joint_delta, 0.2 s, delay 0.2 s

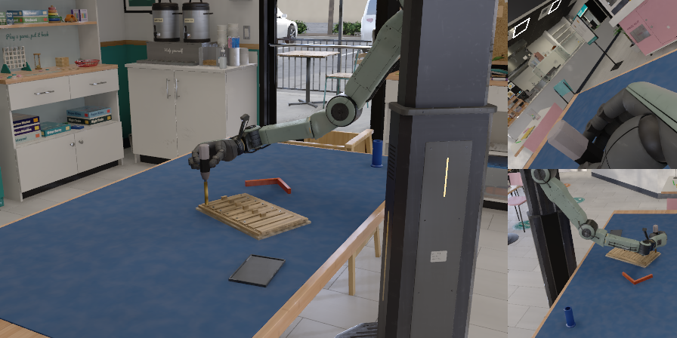R joints -58 26 50 84 -67 -13, 173 628 158, -95 25 -18, 27 96 -8, 23, tips 17 35 148, 30 76 150, 9 78 150, -14 52 67. Torso joints 705. Base. Camera -1552 682 637, 95 -12 -28, -12 -99 -1

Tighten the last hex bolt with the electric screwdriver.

R499500494498503498485t505539484i498480493m498480491r500500500 B500500500
